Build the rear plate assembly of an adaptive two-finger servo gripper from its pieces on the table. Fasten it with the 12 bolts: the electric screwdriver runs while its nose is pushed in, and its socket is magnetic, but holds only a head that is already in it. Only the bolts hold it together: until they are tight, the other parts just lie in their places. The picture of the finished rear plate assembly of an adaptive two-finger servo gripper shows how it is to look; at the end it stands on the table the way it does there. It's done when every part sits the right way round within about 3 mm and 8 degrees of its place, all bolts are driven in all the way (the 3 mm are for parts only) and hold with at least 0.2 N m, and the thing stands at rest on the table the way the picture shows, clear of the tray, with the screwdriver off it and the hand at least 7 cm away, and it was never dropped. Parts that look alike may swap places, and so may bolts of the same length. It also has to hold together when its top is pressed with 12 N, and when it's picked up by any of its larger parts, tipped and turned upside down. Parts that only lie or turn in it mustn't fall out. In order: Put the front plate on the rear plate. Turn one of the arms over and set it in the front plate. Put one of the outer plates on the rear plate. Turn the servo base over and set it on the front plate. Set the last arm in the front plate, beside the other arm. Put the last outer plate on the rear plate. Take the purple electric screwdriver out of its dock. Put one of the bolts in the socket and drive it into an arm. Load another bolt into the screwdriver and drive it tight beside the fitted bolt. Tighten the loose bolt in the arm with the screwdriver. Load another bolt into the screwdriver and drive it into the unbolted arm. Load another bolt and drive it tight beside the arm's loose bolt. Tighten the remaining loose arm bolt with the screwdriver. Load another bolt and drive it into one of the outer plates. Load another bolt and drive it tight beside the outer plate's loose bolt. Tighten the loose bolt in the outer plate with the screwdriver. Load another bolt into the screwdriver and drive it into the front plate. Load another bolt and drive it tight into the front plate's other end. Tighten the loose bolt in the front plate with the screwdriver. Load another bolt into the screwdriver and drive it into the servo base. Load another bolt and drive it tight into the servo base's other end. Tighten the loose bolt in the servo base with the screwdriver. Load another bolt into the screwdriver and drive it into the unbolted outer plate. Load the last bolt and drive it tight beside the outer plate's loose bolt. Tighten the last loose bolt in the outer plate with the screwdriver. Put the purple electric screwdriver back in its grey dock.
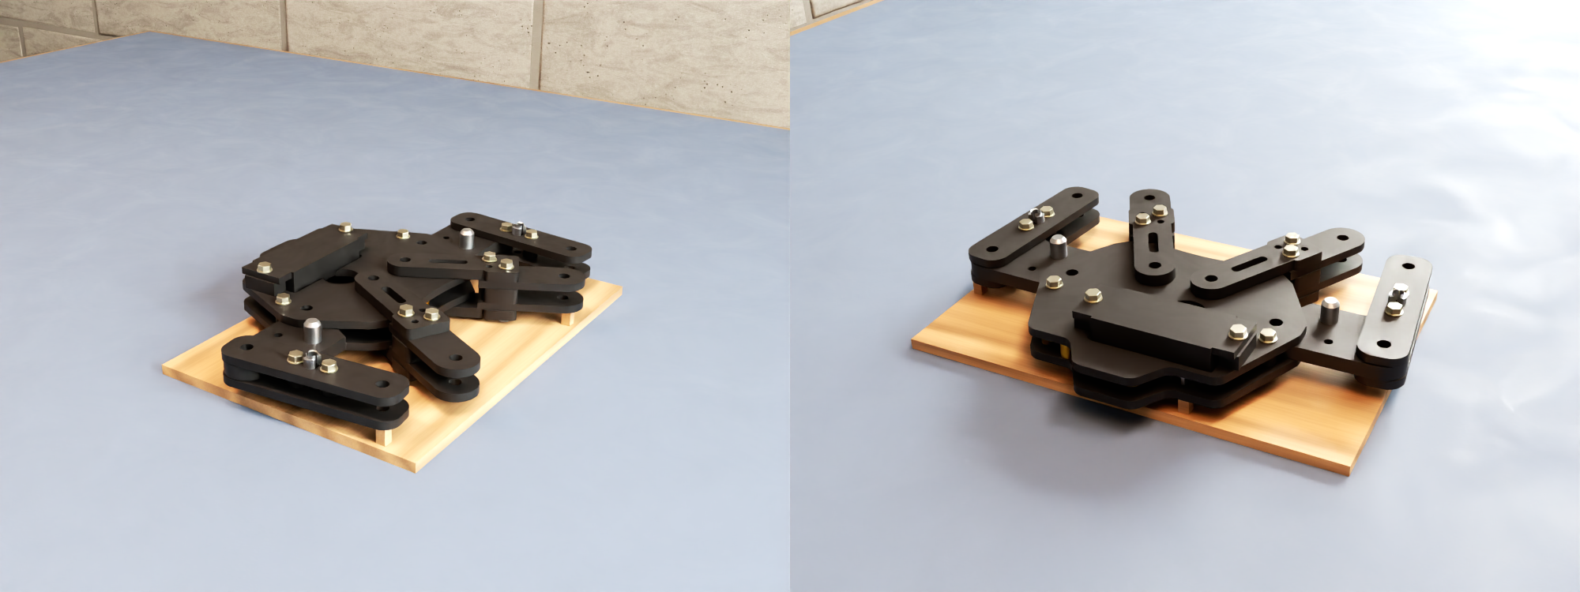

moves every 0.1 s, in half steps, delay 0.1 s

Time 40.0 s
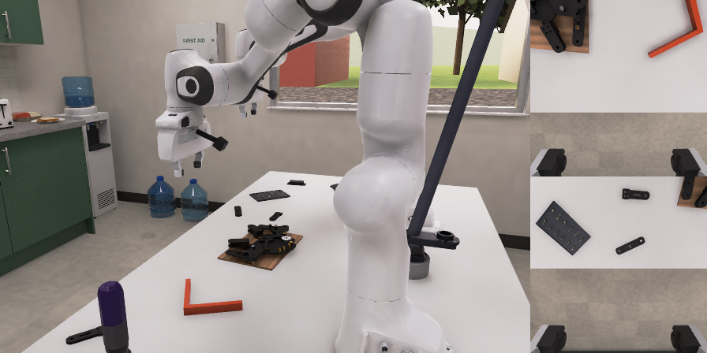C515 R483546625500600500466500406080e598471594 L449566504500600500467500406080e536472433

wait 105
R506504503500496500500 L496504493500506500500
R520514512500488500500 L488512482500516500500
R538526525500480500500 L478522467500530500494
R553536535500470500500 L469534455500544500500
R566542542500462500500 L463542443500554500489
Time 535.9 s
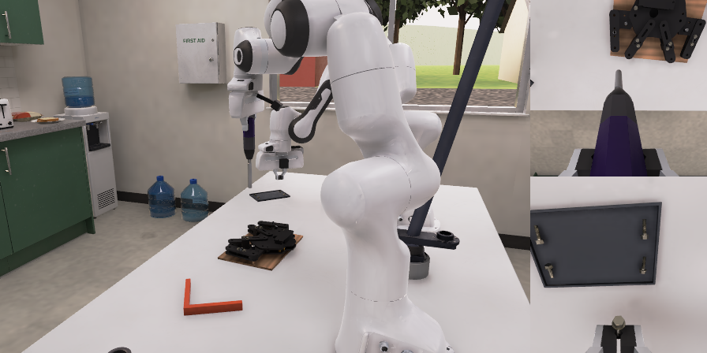C515 R512614659498600494595504530003e599489641 L485549570499600501467500406034e528482459

R490488464475560500500
R489492463476558497500
R489494463475558495500
R490492464474558494500
R492492464473558492500
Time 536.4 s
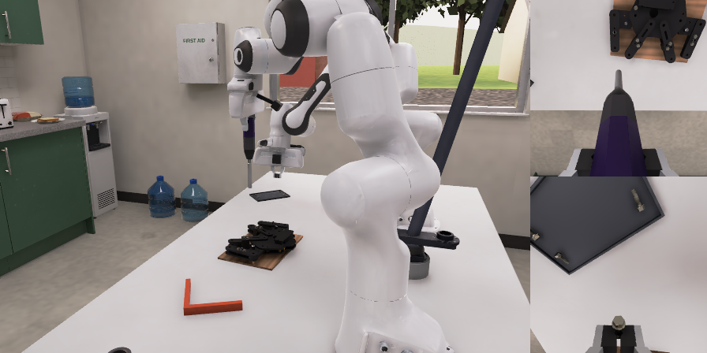C515 R509611650491597475596502473003e601487640 L485549570499600501467500406034e528482458

R491492462474556489500
R489492463473554487500
R488492465471554484500
R488492465470554482500
R487492464470552482500
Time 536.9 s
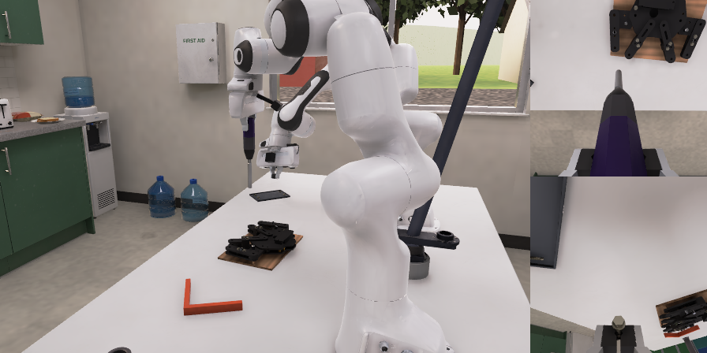C515 R507609640485589457568478430003e602488641 L485549570499600501467500406034e528482458

R490492464471550479500
R491494466469548476500
R490494464468548474500
R490496464468546474500
R490496464467544472500
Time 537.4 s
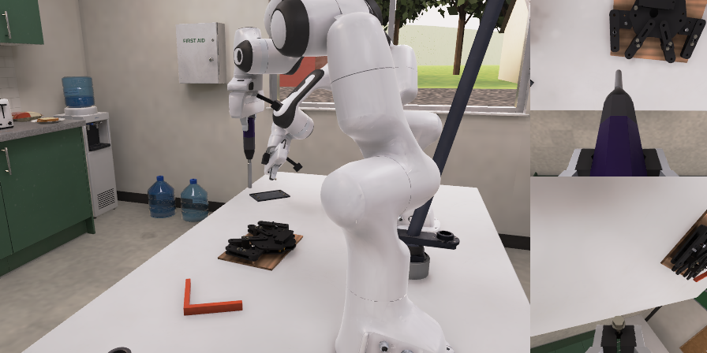C515 R504607630479578441521445419003e601489642 L485549570499600501467500406034e528482458

R492498464466544470500
R493498465465542469500
R491500466466540466500
R489500467465538464500
R490498464465536464500
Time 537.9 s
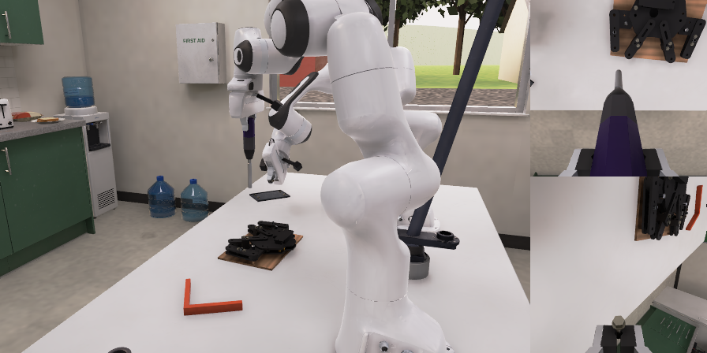C515 R501607621474564428471424443003e599492645 L485549570499600501467500406034e528482458

R490498464464534462500
R489498463463532461500e491518516
R490498464462530459500
R493498465462530459500
R491498466464526458500
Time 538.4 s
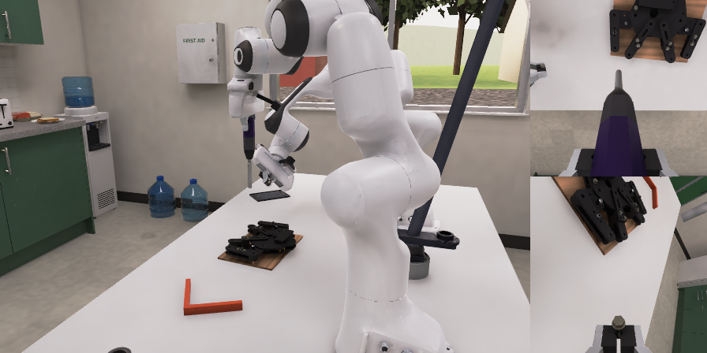C515 R498606611471547417430430485003e595496648 L485549570499600501467500406034e528482458

R491498466463524456500
R491498466460522455500
R490500464460520455500 L500498504
R489500463462518454500 L506498520
R487498459464514458500e483526516 L513498536
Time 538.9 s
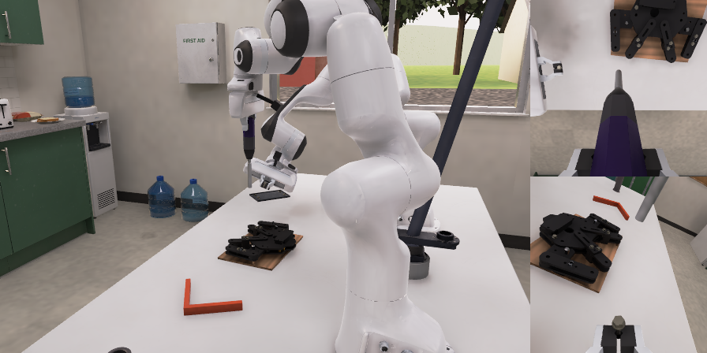C515 R496606601468529410408468522003e591501652 L485549571499600501467500406034e528482459

R487498455470510464500 L518498547
R485498451477508474500 L516498548
R485496456487504484500 L514498538
R488498465494502492500 L512498530
R490498473 L508498523
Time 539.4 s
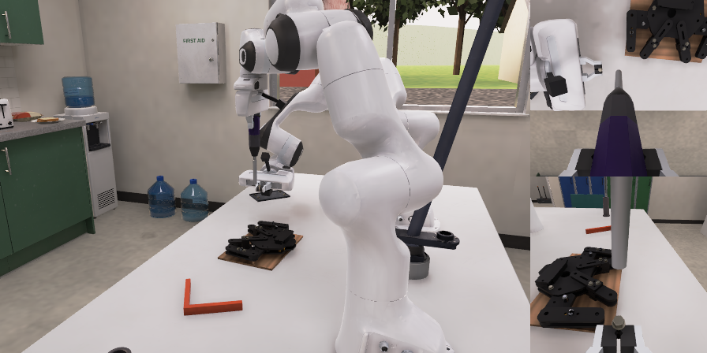C515 R492605590467517407406499533003e585506654 L489549582499600500467500406034e526488467

R492498481 L507498517
R495498487 L504496512
R497498490 L502496508
hold
L501498502
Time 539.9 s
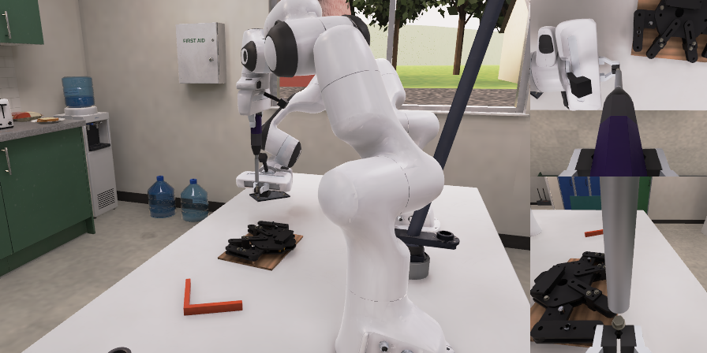C515 R490605585467517407406500534003e583507653 L490549586499600501467500406034e525491470

hold
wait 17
L500500500
L500506500
L499512498
L499512498
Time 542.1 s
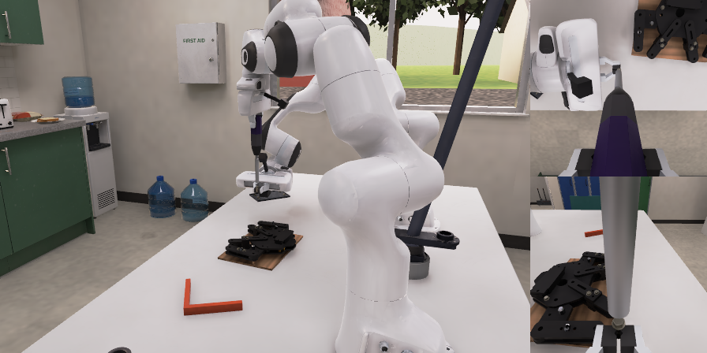C515 R490605585467517407406499534003e583507653 L490550586499600501467500406034e525491471

L499508498
L499506498
L499504498
L500504500
L500506500
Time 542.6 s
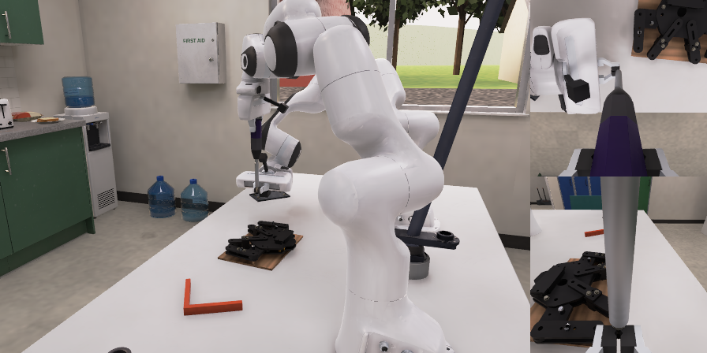C515 R490605585467517407406500534003e583507653 L490553585499600501467501406034e525491470

L500508500
L502510499
L502512499
hold
L499510498
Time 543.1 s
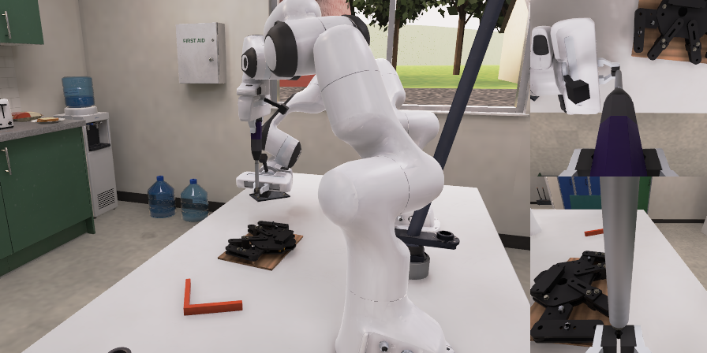C515 R490605585467517407406500534003e583507653 L490554585499600501467501406034e525491470

L499508498
hold
R500496500
hold
hold
hold
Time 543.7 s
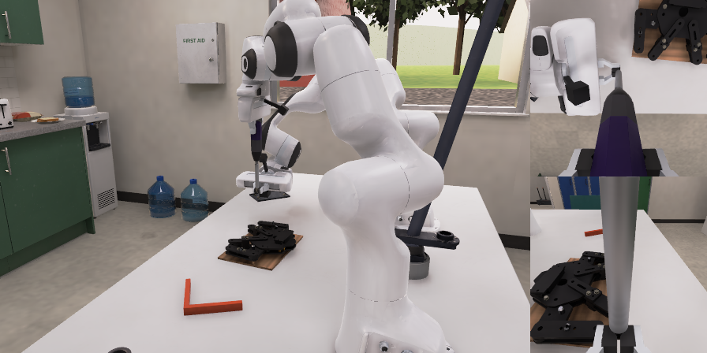C515 R490605585467517407406499534002e582507653 L490554585499600501467501406034e525491470

hold
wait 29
R500498500500500500515
R500498500500500500509 L499500498
L499496498
L500492500
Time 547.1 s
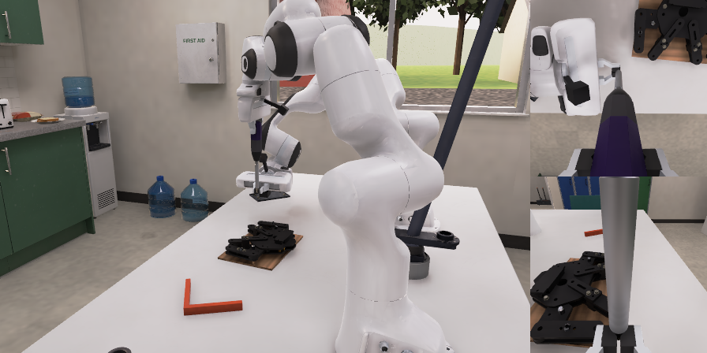C515 R490605585467517407406500534009e583507653 L490554585499600501467501406034e525491470

R502502504 L501482502
R504504507502498499500 L500472500
R504504507504496498500 L502464490
R503506494506492499500 L504464466
R502510478509488500500 L509470441
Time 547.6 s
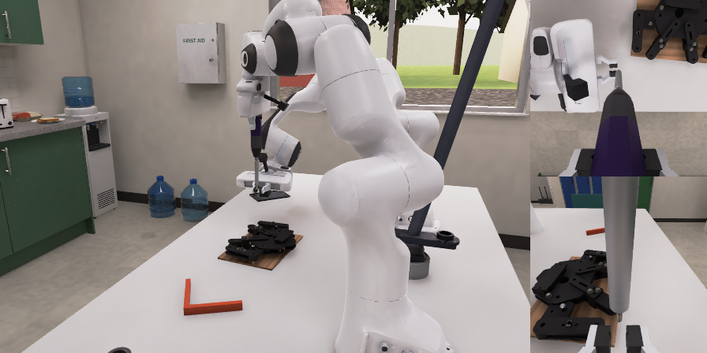C515 R491605586468518407405500532011e583506653 L490550584499600501467500406034e526490469

R499514464511484499500 L511482419
R496516459512482498500 L514492404
R497518452514480497500 L515500397
R499520451512480498503 L517504396
R498522449511480499500 L515506397
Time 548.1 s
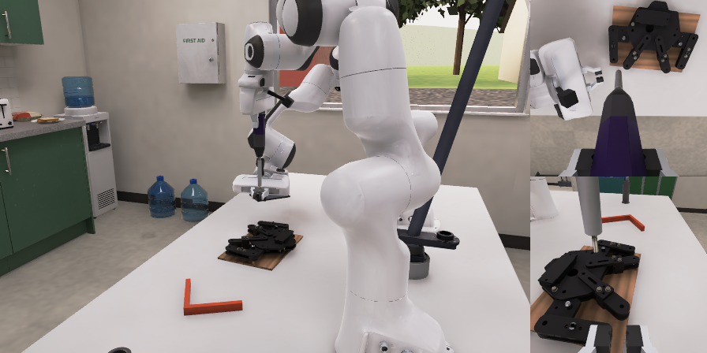C515 R491609577483528406402499518011e574505648 L493546563499600502467501406034e535477450

R495524453510482497500 L514508395498500501500
R498526454508484498495e462518484 L515512397
R500526462506488499494 L514518399
R501524468 L512536408
R498520476502496499500 L510552422
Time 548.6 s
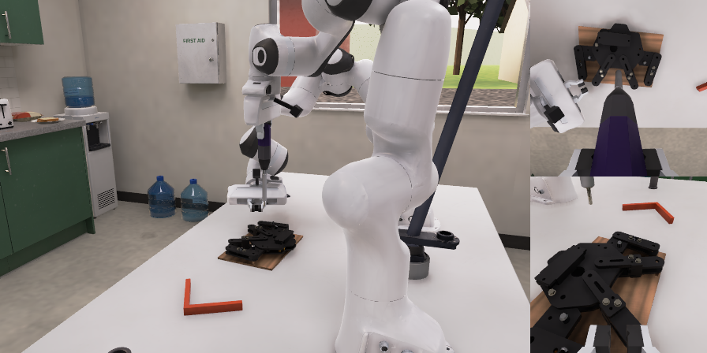C515 R490616565499535406400500501006e564509643 L498550535498600502466501406034e551471429

R501518486 L508564446
R501514488 L505564468
R501510493 L501554486
R501506493500500500504 L499540498
R500504496500500500504 L500528500
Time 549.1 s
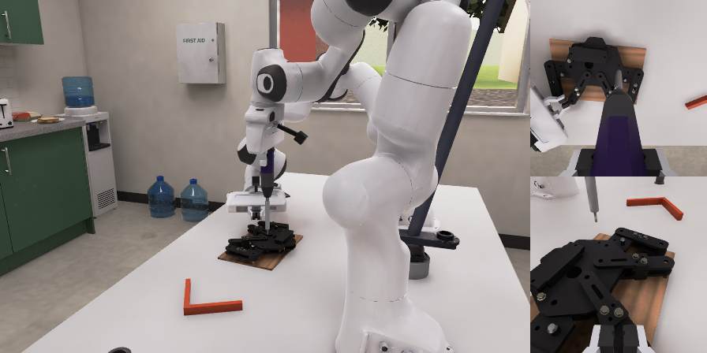C515 R490620560501536407400500499006e560513642 L499566522498600501467501406034e555471424

R499502498500500500504 L500522500
R498500501501500502503 L500516500
R501500502501500502497 L499512498
L499506498
R500498500 L497504499
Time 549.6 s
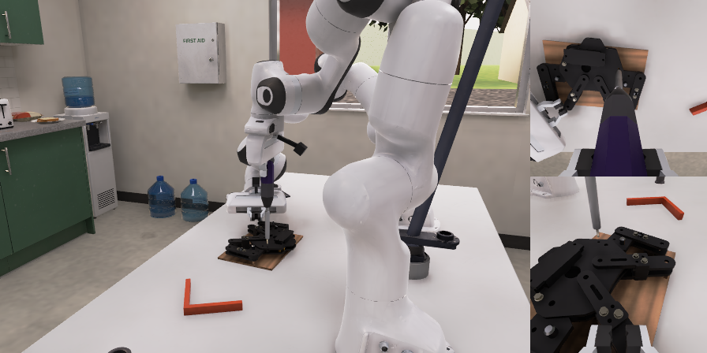C515 R490621560501536407400499499007e560513642 L499573522498600501466500406034e552471427

hold
L500498500
hold
hold
hold
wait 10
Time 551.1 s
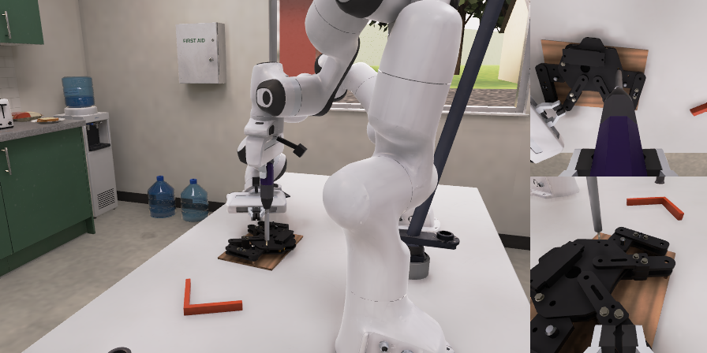C515 R490620560501536407400499499005e560513642 L499574521498600501466500406034e552471427

hold
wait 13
L500500500
L503502501
L503504501
L503502501
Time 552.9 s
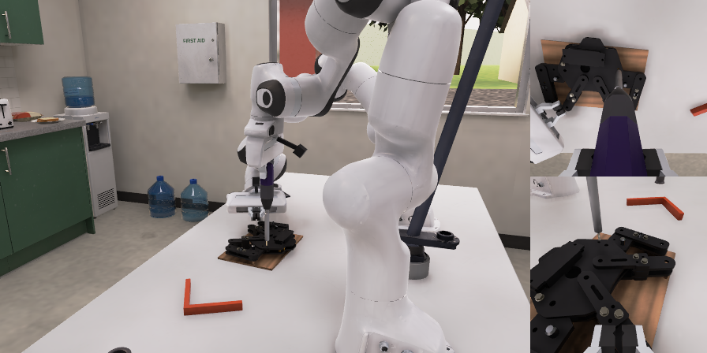C515 R490620560501536407400499499005e560513642 L499574522498600501467500406034e552471428

L500504500
L500506500
L500508500
hold
hold
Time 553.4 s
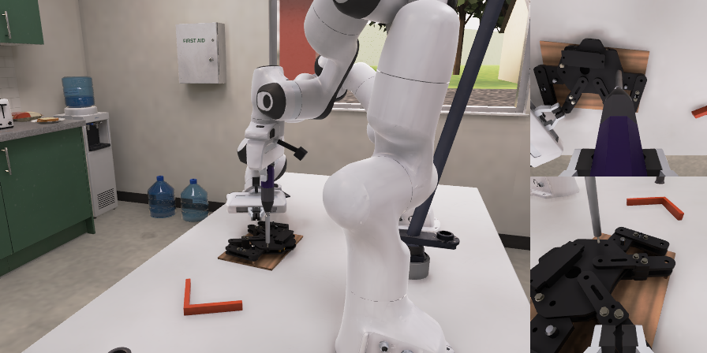C515 R490620560501536407400499499005e560513642 L499576522498600501467500406034e551471429

hold
hold
hold
hold
hold
hold
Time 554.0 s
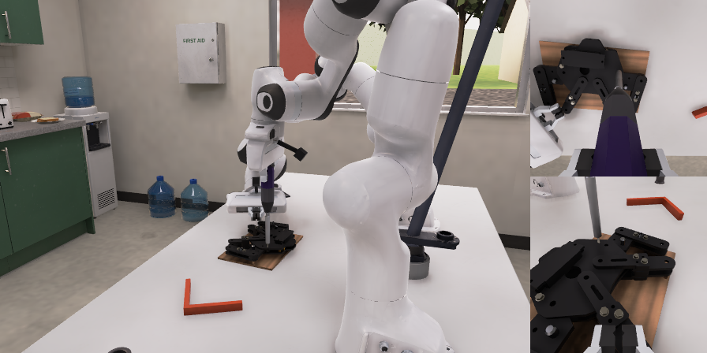C515 R490620560501536407400499499005e560513642 L499576522498600501467500406034e551471429

hold
L503496501
L504498500
L504502498
L502506499
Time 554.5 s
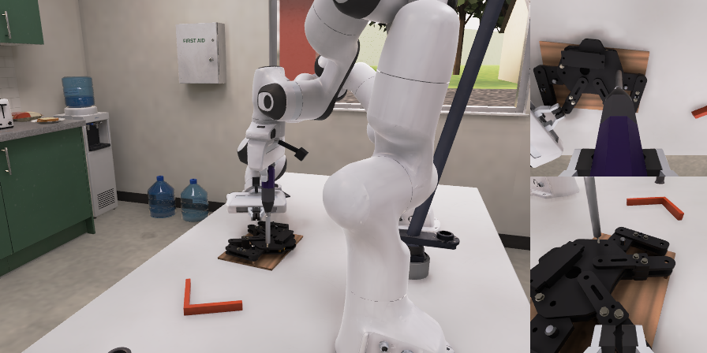C515 R490620560501536407400499499005e560513642 L500576522498600501467500406034e551471428

L500508500
hold
hold
hold
hold
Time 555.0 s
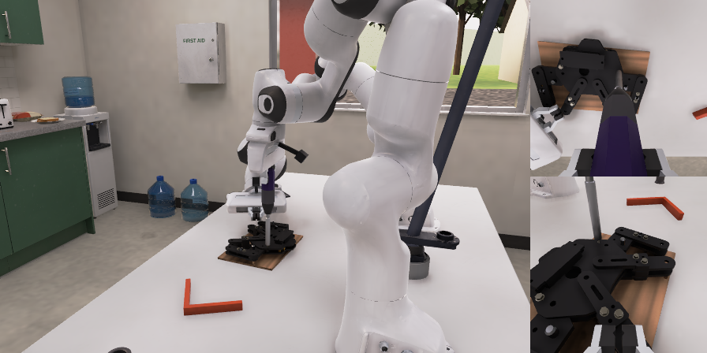C515 R490620560501536407400499499005e560513642 L500577522498600501467500406034e551471429

L500500500
hold
hold
hold
hold
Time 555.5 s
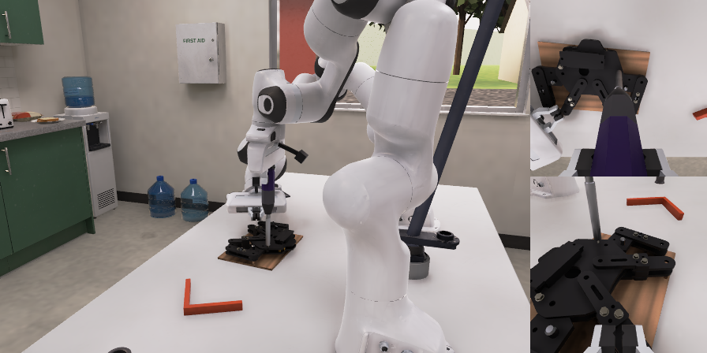C515 R490620560501536407400499499005e560513642 L500578522498600501467500406034e551471429

hold
hold
R500502500
R500506500506500499500 L500502500
R500508500512500501500 L500506500
R500508500513500500500 L500510500
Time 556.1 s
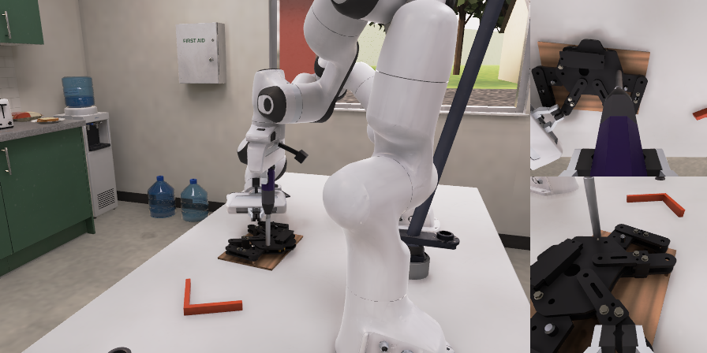C515 R490621560501539408400500499005e559513641 L500578522498600501466500406034e551471429

R499510503511502499500 L502512499
R500510500507500501500
R500510500504500500500
R499508498
hold
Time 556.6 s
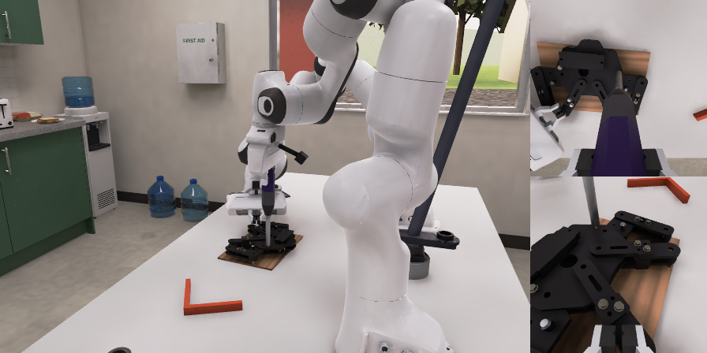C515 R490624560500545411400500500005e558511638 L500578522498600501467500406034e551471430

R500502500
R498502501
hold
R500502500
hold
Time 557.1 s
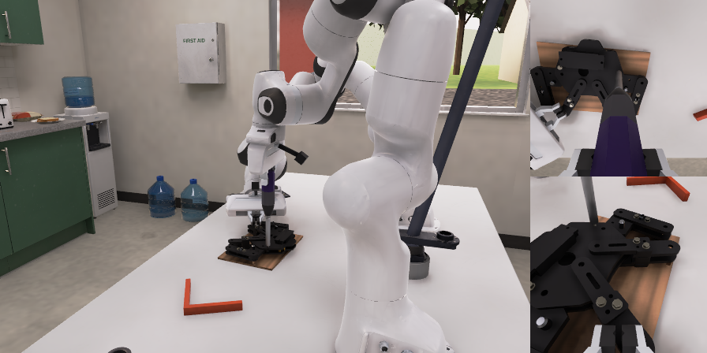C515 R490624560500545411400500500005e558511638 L500578522498600501467500406034e551471430

R503502501
R501502502
R500502500
R499502498 L500506500
R500502500
